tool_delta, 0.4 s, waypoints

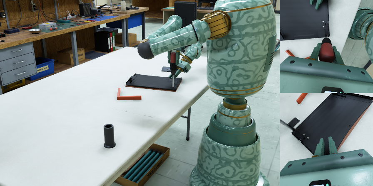R 189 617 1735, -67 64 -37, -48 0 87, 16. L 179 474 1586, 0 100 -1, 81 -1 -59, 36. Base. Camera 648, -1 38 92, 100 2 0

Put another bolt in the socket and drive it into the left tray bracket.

R498500501500499500500 L500500502500501500490 B500501500
